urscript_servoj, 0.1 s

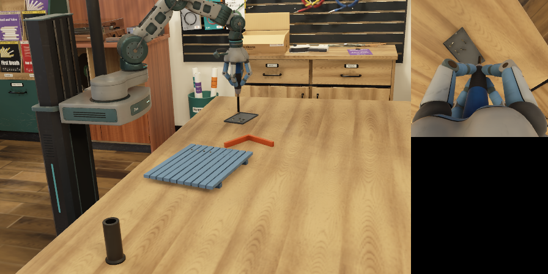R joints -77 41 38 83 0 58 -49, 465 428 913, 0 0 -100, 8 100 0, 24, tips 0 -22 155, 20 0 155, 0 21 155, -21 0 155. Torso joints 597. Base. Camera 994 -1666 1400, -30 90 -32, 95 30 -5
servoj([-1.3457, 0.7241, 0.6660, 1.4537, -0.0073, 1.0178, -0.8632])
rq_move(216)
set_thumb([0.000, -0.022, 0.155])
set_index([0.020, 0.000, 0.155])
set_middle([0.000, 0.021, 0.155])
set_ring([-0.021, 0.000, 0.155])
set_torso([0.597])
set_base([0.000, 0.000, 0.0000])

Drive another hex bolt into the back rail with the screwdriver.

servoj([-1.3533, 0.7323, 0.6656, 1.4475, -0.0058, 1.0241, -0.7256])
rq_move(239)
set_thumb([-0.001, -0.001, 0.144])
set_index([-0.007, 0.000, 0.138])
set_middle([-0.006, -0.011, 0.134])
set_ring([0.011, 0.000, 0.134])
set_base([0.000, 0.000, -0.0004])
